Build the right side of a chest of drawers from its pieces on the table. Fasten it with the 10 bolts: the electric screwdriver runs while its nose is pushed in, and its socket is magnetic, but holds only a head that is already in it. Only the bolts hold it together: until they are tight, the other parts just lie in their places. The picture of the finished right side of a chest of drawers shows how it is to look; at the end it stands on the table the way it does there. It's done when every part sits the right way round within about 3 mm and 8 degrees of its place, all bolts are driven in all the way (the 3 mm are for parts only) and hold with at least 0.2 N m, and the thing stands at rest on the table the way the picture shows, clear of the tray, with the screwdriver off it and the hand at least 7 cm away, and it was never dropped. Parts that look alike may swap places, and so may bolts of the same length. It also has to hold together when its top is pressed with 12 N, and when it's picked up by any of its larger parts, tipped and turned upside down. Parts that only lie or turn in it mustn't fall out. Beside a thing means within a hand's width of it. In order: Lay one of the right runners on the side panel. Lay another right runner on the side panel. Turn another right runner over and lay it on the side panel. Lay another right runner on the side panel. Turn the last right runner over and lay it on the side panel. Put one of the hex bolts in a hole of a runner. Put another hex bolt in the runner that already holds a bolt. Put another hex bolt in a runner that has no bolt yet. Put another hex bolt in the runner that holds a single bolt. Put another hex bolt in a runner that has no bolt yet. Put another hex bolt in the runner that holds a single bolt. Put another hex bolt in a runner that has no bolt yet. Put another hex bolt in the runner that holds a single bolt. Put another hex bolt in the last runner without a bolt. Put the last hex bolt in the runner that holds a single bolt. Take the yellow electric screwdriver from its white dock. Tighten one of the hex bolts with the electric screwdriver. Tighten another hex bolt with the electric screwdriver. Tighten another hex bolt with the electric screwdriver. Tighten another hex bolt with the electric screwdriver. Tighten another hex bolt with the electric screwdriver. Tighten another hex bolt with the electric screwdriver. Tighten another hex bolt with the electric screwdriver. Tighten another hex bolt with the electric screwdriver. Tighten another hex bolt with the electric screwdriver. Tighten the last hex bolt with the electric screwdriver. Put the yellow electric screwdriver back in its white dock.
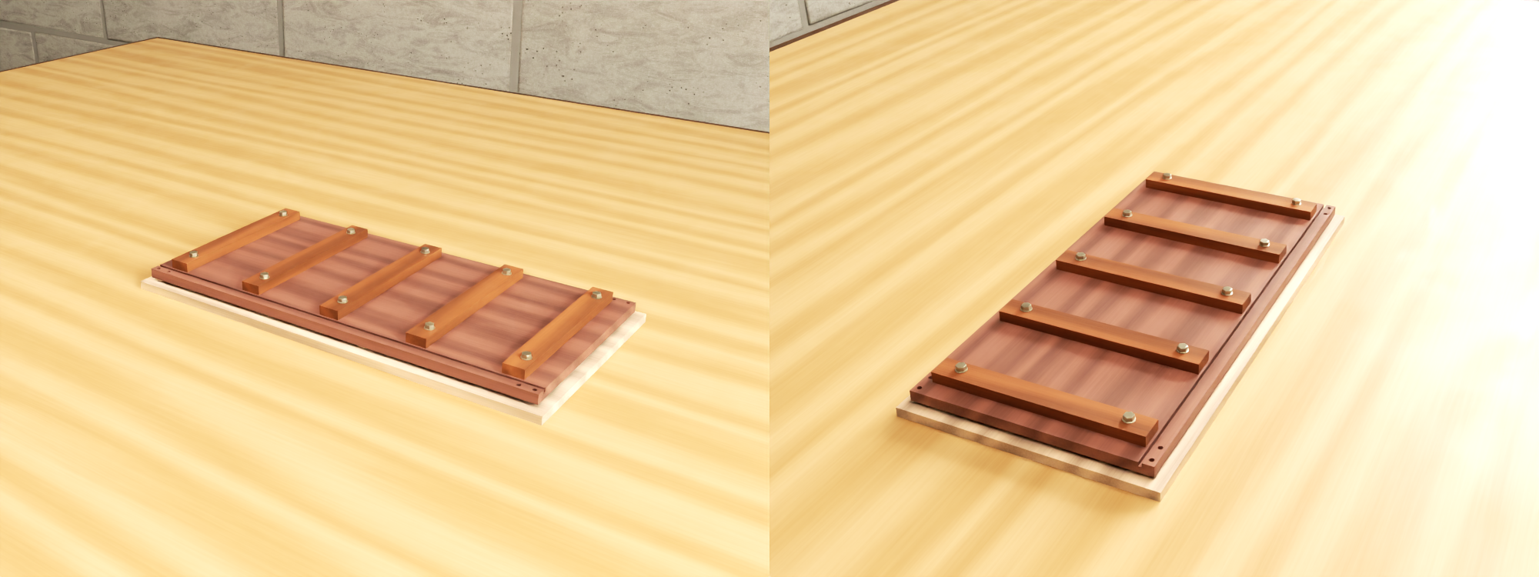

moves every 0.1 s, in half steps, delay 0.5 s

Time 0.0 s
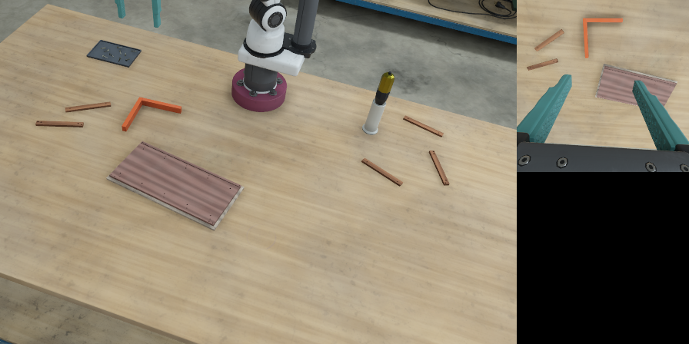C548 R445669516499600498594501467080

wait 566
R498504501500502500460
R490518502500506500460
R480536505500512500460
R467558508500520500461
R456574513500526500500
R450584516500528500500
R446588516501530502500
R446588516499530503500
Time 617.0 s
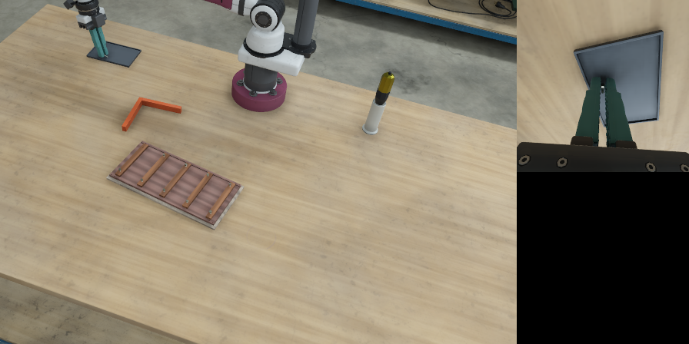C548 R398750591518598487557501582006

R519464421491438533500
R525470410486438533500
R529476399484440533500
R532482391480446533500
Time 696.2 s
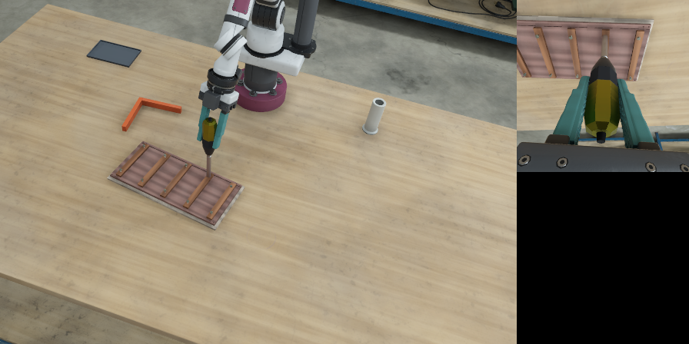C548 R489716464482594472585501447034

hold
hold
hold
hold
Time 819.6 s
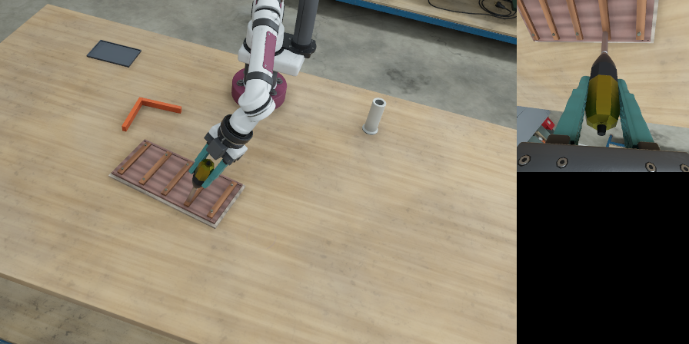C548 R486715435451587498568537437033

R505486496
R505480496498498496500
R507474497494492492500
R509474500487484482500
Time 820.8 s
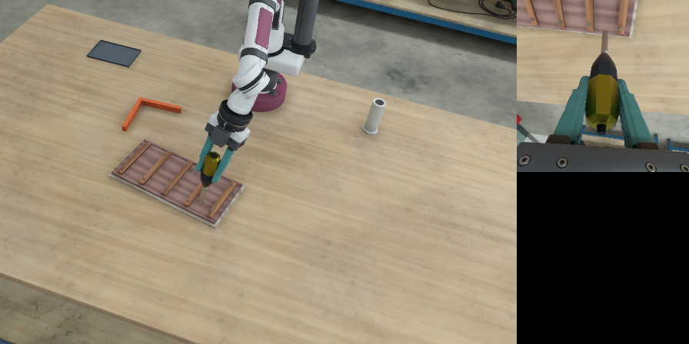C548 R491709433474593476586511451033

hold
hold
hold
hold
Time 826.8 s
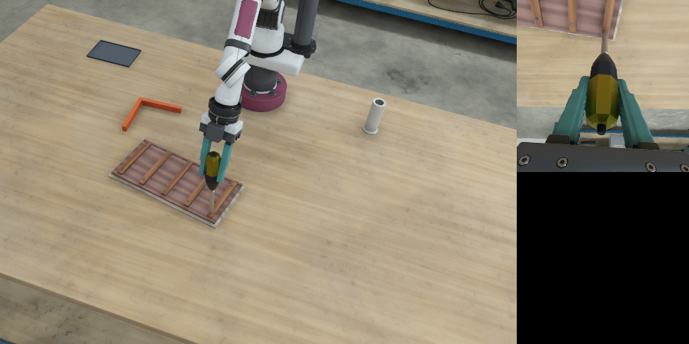C548 R493712434485594468591500458033

hold
hold
R500506500
R500508500
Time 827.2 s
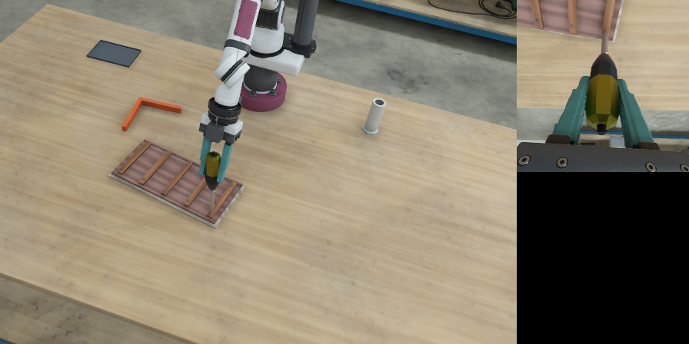C548 R493713435485594468591500458033

hold
hold
hold
R501508502
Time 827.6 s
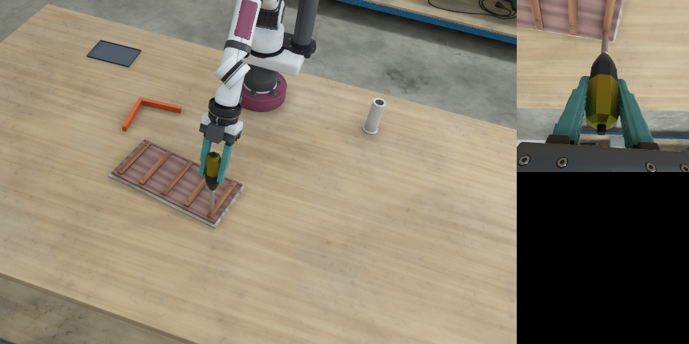C548 R493713435485594469591500458033

hold
hold
R502508499
hold
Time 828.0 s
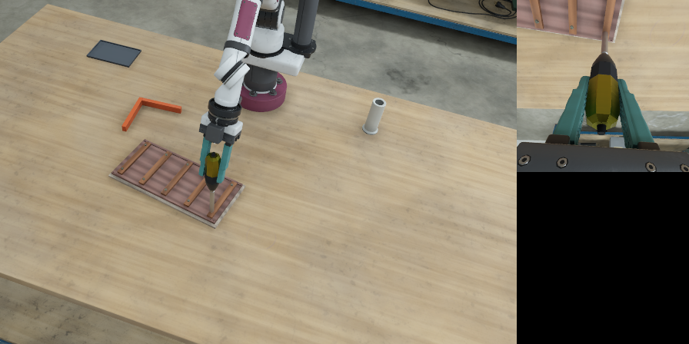C548 R493713435485594469591500458033

hold
R500508500
hold
hold
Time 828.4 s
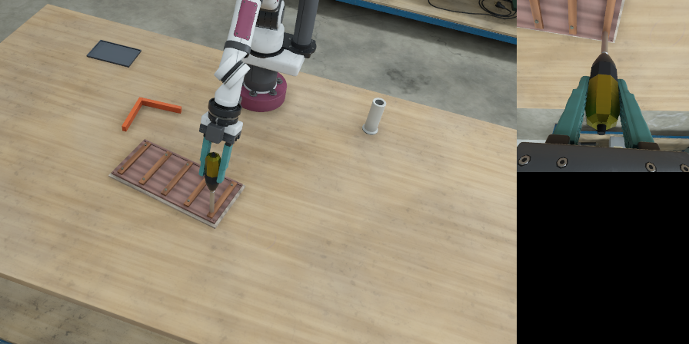C548 R493713435485594469591500458033

hold
R500508500
hold
hold
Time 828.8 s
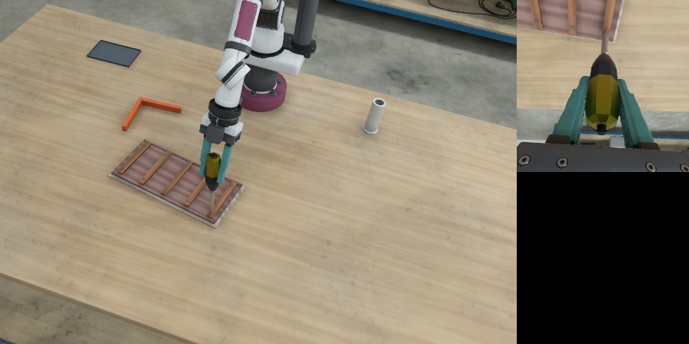C548 R493714435485594469591500458033

R502508499
hold
R500508500
hold
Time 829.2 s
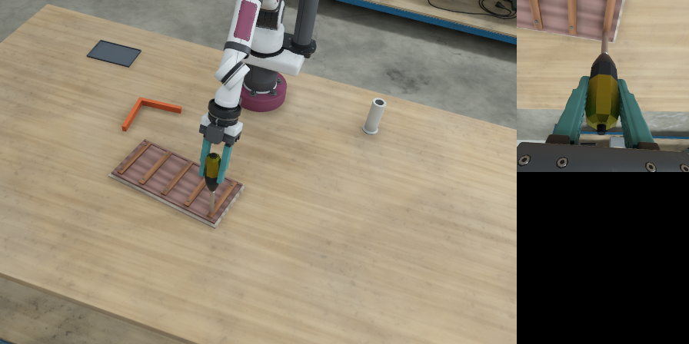C548 R493714435485594469591500458033

R501508502
hold
hold
R500508500
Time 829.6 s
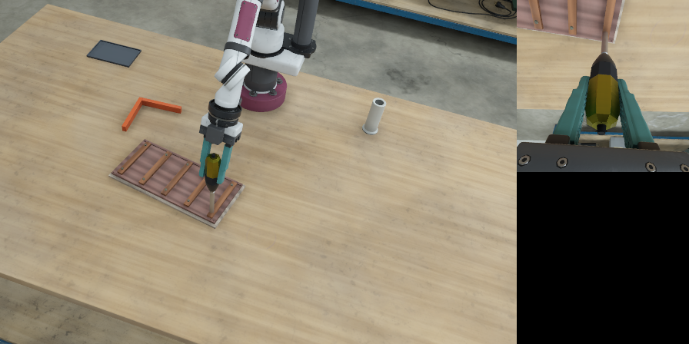C548 R493714435485594469591500458033

hold
hold
R502508499
hold
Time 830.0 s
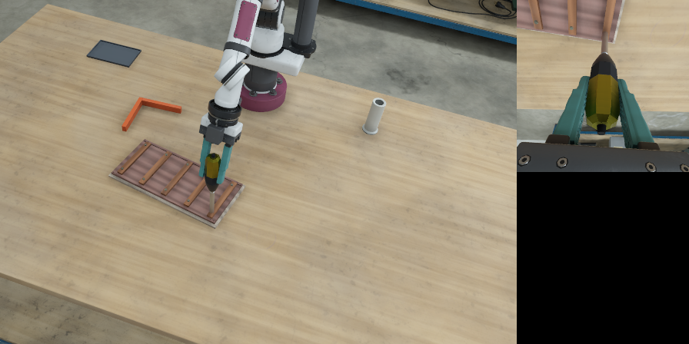C548 R493714435485594469591500458033

hold
R500508500
hold
R501510502
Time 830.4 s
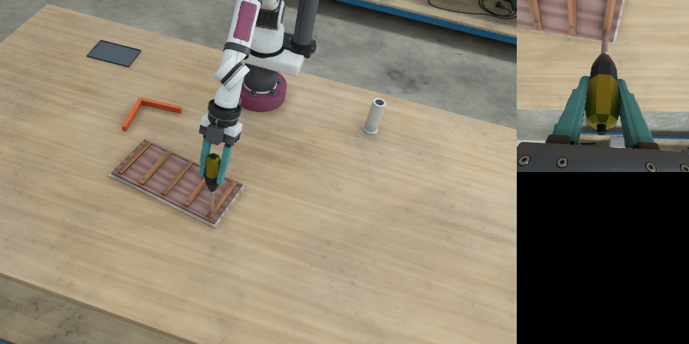C548 R493714435485594469591500458033

hold
R500510500
R500508500
hold
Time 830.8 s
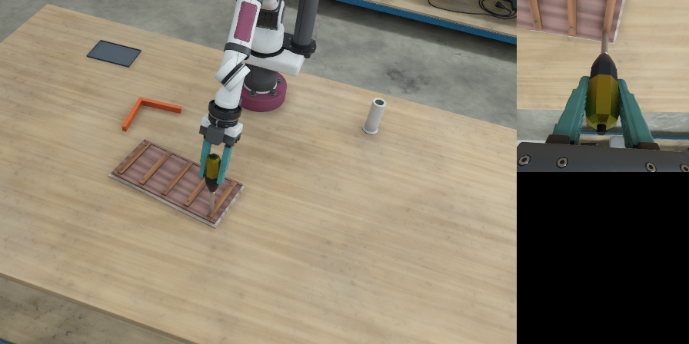C548 R493714435485594469591500458033

hold
hold
hold
hold
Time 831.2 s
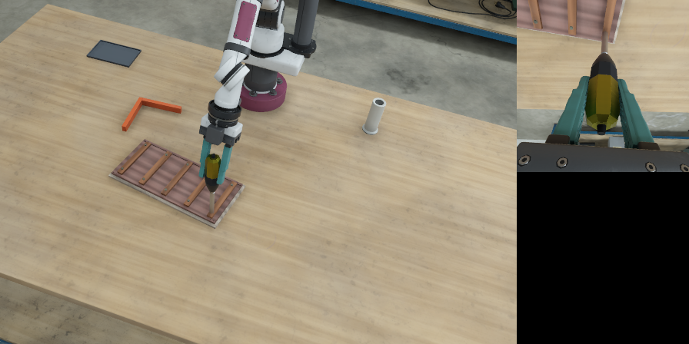C548 R493715435485594469591500458033

hold
hold
hold
hold
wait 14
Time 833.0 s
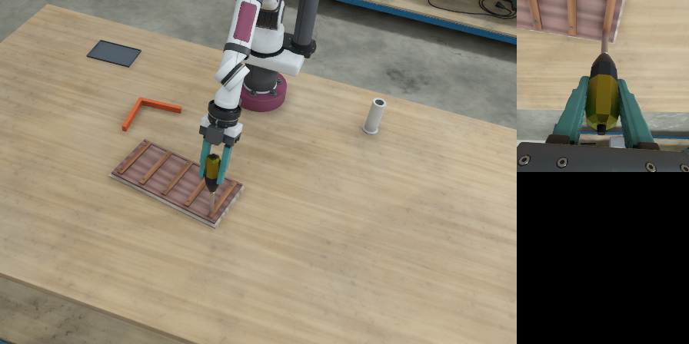C548 R493715435485594469591500458033

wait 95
R501506502
R501502502
R500498500
R502496499
R504498498501500502500
R509500496502500504500
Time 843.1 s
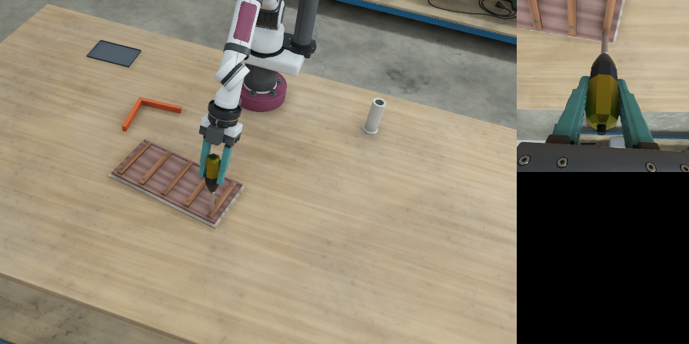C548 R493714435485594469591500458033

R515500493503500507500
R522500490506500513500
R530502489507500516500
R536504486508500518500
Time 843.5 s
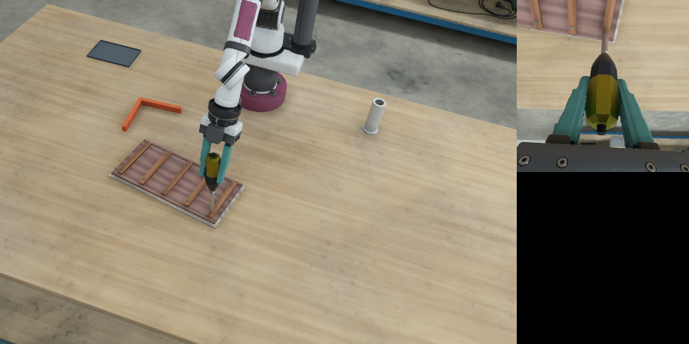C548 R493714434484594469591501458033

R535506484509498520500
R533506485507498521500
R527506488506498519500
R523508488506498517500
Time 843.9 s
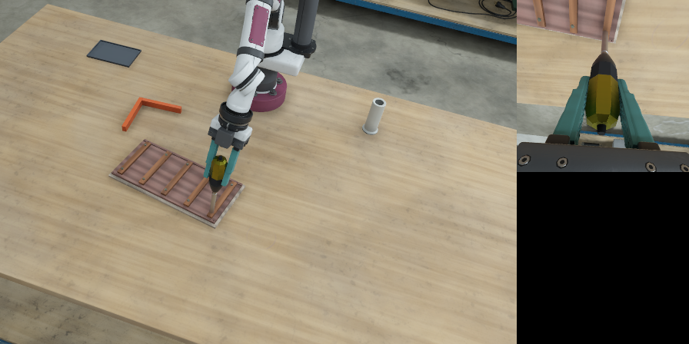C548 R497714433474593474590513458033

R516506491504500514500
R511504495501498508500
R505500496500498504500
R503496497
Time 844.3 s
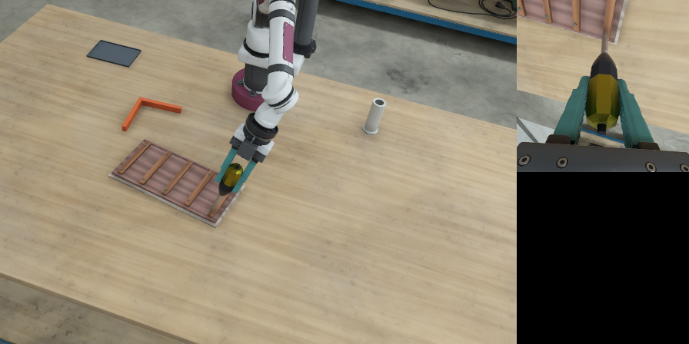C548 R503715430457588482585534460033

R503490497
R505486496
R513480499499502498500
R520472504498508495500
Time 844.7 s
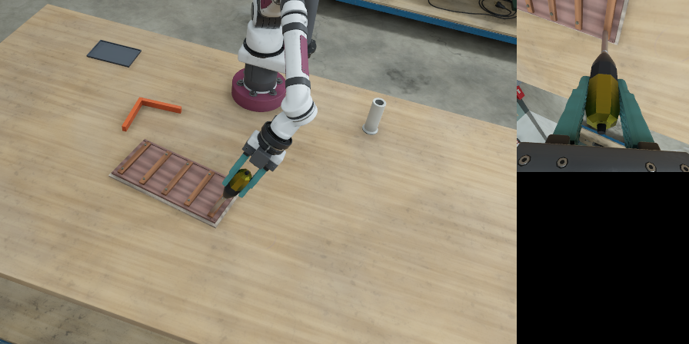C548 R505716429451586484583540461033

R533462516493516490500
R551456530490526483500
R564454541487534480500
R570456548485538481500
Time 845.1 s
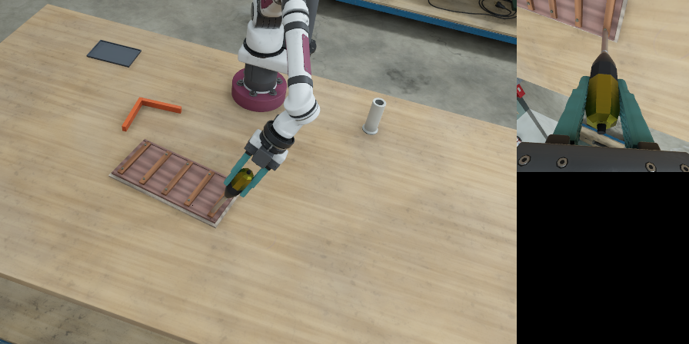C548 R507712429452586484583539460033

R574458552486538482500
R577460555485538485500
R581464558485538487500
R586466560487538490500
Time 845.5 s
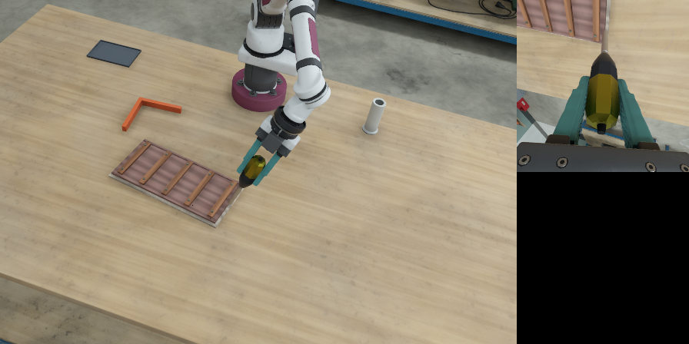C548 R518704436459590485577525441033

R590468563488538492500
R592472564489536496500
R594476563490536498500
R595480560493536499500
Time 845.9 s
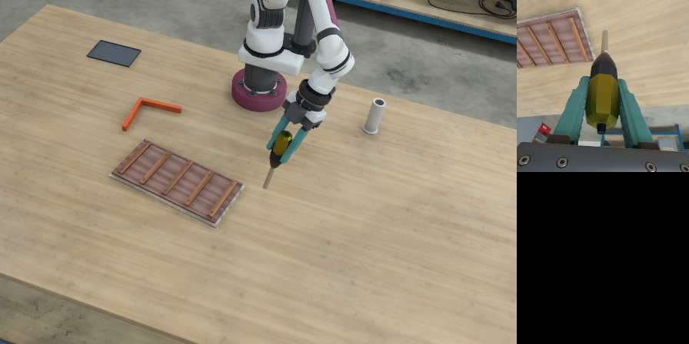C548 R532697446464592484563511423033

R599480559496536500500
R600484558498536501500
R491502495500498500500
hold
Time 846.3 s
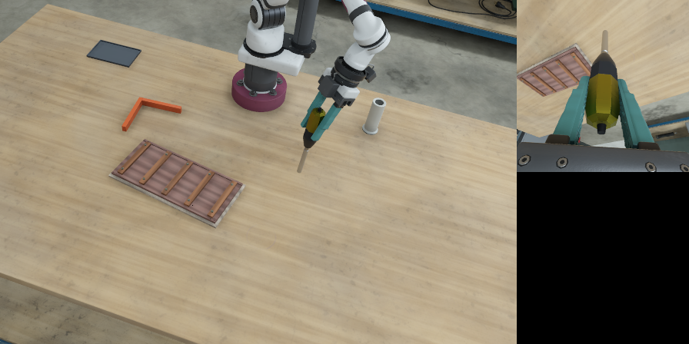C548 R551691459462591485541502409033

hold
hold
hold
R500498500
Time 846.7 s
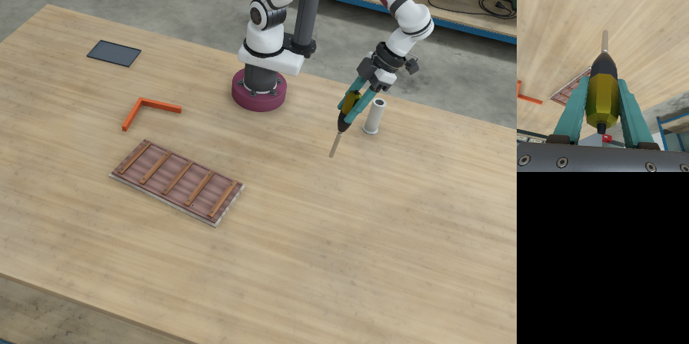C548 R563688466459590488526499403033

R500496500
R502494499502500499500
R511492506502504499500
R544490529501516502500
R576488552499528503500
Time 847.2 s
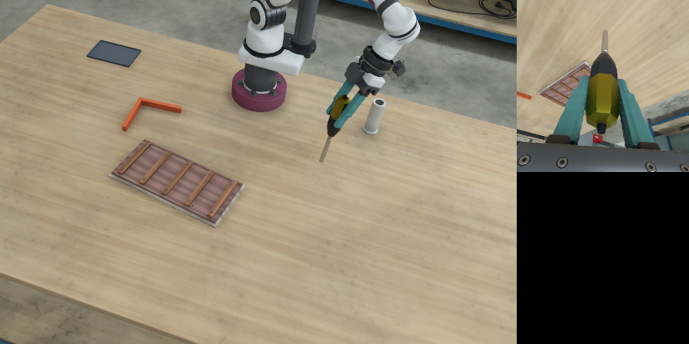C548 R560689464460591487530500404034

R590486565499534503500
R592486568499534503500
R591488576501532502500
R585490582501530502500
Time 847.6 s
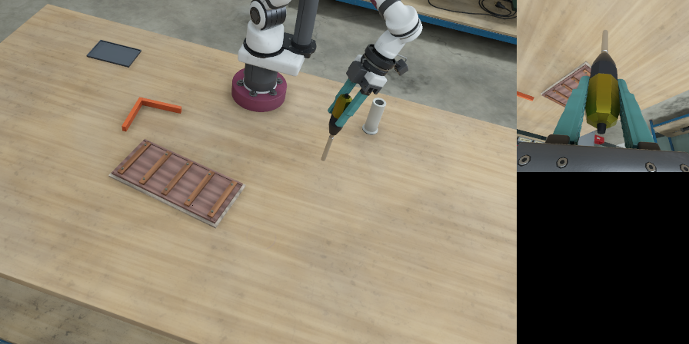C548 R563688467459591490525500403033

R577490588501528502500
R569490592501524502500
R563492597501520502500
R556496600501518502500
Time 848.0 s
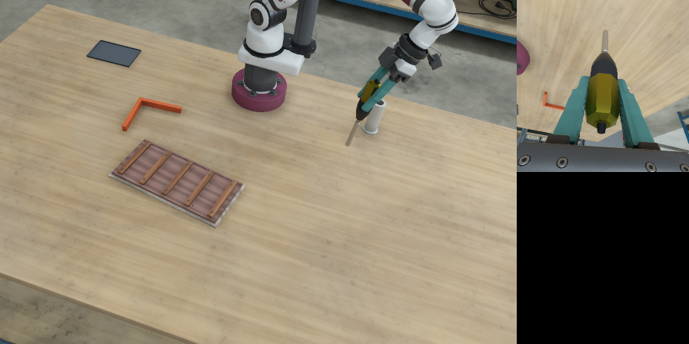C548 R582685481456590499502500400034

R548498603503518501500
R544500603503516501500
R540508598503514501500
R534518586502512499500
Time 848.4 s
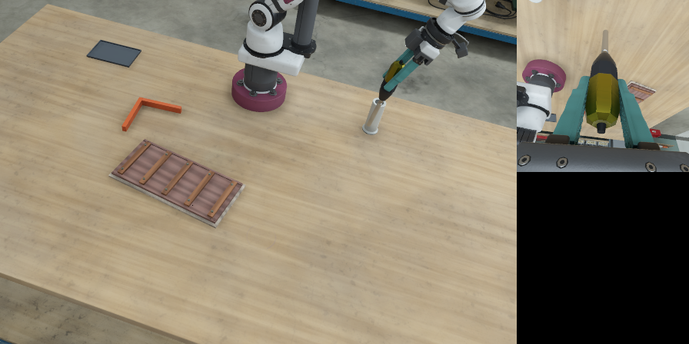C548 R599683503454589507483499401034

R516534556501508497500
R501548528500504496500
R494552511499502494500
R494554505499502492500
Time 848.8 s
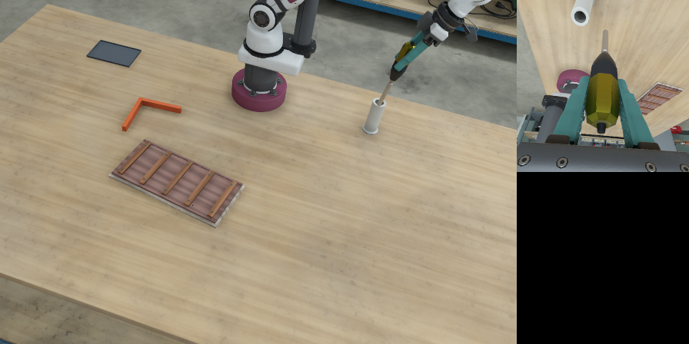C548 R607684521454588511474499403034

R491562504498500490500
R488568503498500490500
R490562502498500490500
R491546500499500492500
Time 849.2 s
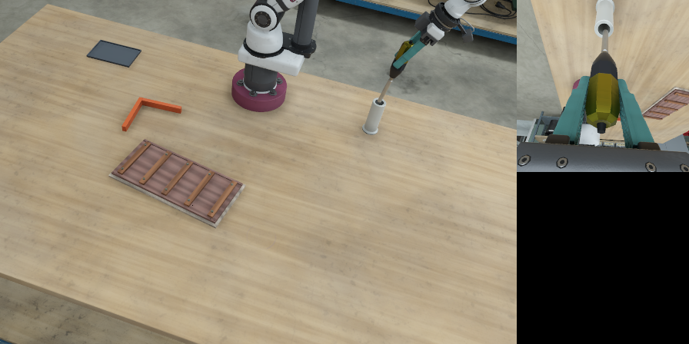C548 R608693529457589513471499404034

R496522500
R500506500499500498500
hold
hold
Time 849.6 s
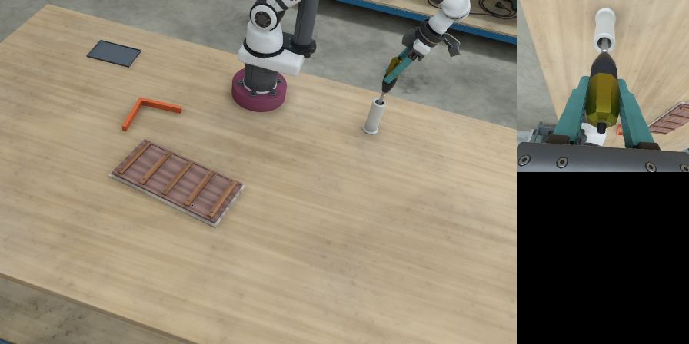C548 R606707529463592511470500404034

hold
hold
hold
hold
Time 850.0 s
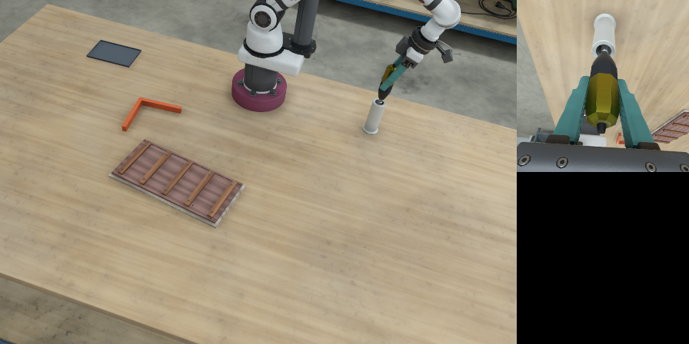C548 R606710529465593511471500404034

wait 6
R500502500
R501512502
R500516504499500498500
R500516504
R499514503499500498500
R498516501
R497514499
R497512499
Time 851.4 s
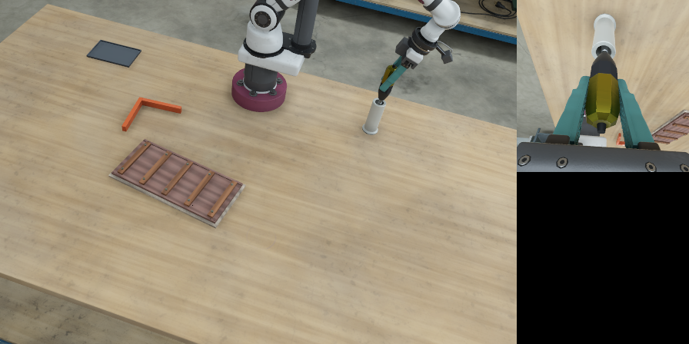C548 R606712530465593511470500404034

R500508500
hold
hold
hold
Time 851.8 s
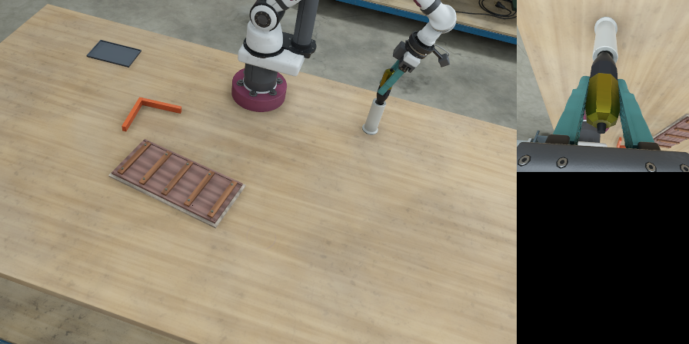C548 R606716530466593510471500404034

hold
R501500502502500499525
hold
hold
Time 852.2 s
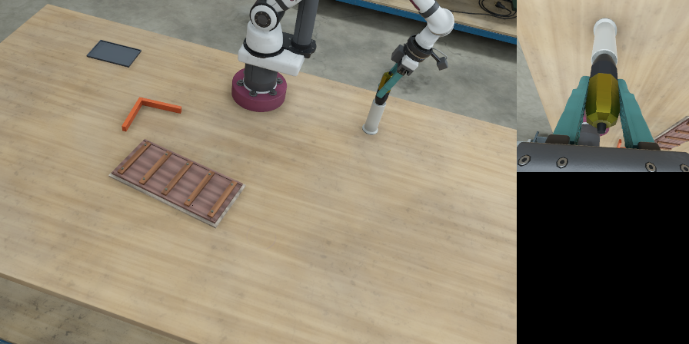C548 R605717530466593510471499404034

R500500500500500500500
hold
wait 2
R510490498
R524476494
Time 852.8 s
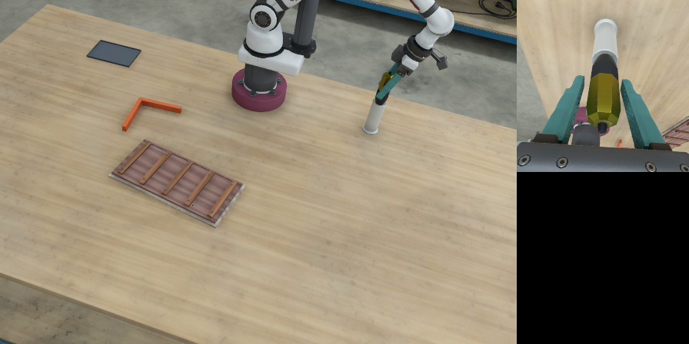C548 R606717530466593510471500404059

R543456489
R560440482
R568430481
R571430482
R559442485
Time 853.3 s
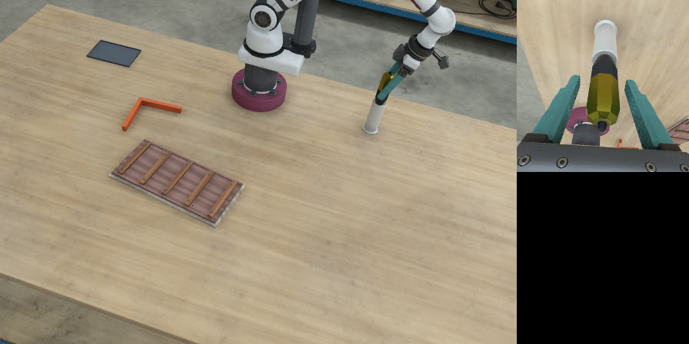C548 R608715530466593510471500404059

R543458488
R525476493
hold
hold
